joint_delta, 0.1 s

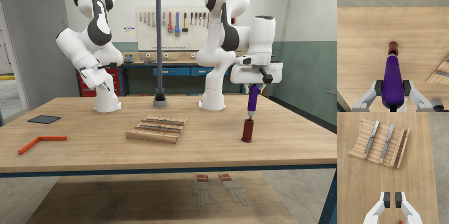R joints 9 -11 -1 150 48 47 62, 471 -236 988, 1 55 -83, 100 -1 0, 9. L joints -10 -2 6 137 0 45 -5, 548 397 993, 0 0 -100, 0 -100 0, 34. Camera 1343 5 1186, -94 4 -33, 4 100 0

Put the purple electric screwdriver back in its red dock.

R500500500500500500500501 L501516500509498475503467
